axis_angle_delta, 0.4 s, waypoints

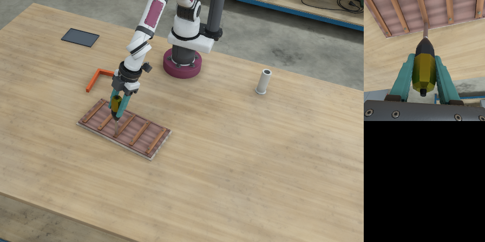R 492 -84 929, 22 -25 -94, 50 86 -11, 33. Camera 1196 291 1781, -65 -14 -75, -31 95 9

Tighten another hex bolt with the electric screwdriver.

position: 1.6 2.7 -0.6; rotation: -0.88 0.47 0.01 10.8; gripper: 2.3
